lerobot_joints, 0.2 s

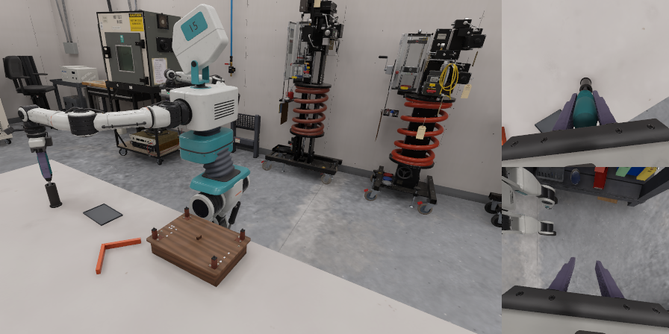R joints 101 44 -86 100 -80 100 -31, 458 -199 267, 1 0 -100, 100 -2 1, 50. L joints 92 69 -93 68 -90 89 59, 482 550 162, 0 1 -100, 86 -50 0, 37. Torso joints 355. Base. Camera -778 1074 687, 42 -81 -40, -88 -48 4
{"right_j1.pos": 101.3, "right_j2.pos": 43.5, "right_j3.pos": -85.5, "right_j4.pos": 100.5, "right_j5.pos": -79.9, "right_j6.pos": 100.2, "right_j7.pos": -30.6, "right_grip.pos": 39, "left_j1.pos": 92.3, "left_j2.pos": 68.8, "left_j3.pos": -93.0, "left_j4.pos": 67.9, "left_j5.pos": -89.6, "left_j6.pos": 89.4, "left_j7.pos": 58.9, "left_grip.pos": 29, "t1.pos": 354.7, "forward.pos": 0.0, "left.pos": 0.0, "turn_left.pos": 0.0}

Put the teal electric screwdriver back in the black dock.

{"right_j1.pos": 101.3, "right_j2.pos": 43.6, "right_j3.pos": -85.5, "right_j4.pos": 100.6, "right_j5.pos": -79.9, "right_j6.pos": 100.2, "right_j7.pos": -30.6, "right_grip.pos": 39, "left_j1.pos": 90.3, "left_j2.pos": 68.9, "left_j3.pos": -93.2, "left_j4.pos": 68.0, "left_j5.pos": -89.5, "left_j6.pos": 87.0, "left_j7.pos": 58.9, "left_grip.pos": 0, "t1.pos": 354.8, "forward.pos": -0.2, "left.pos": 0.0, "turn_left.pos": 0.0}
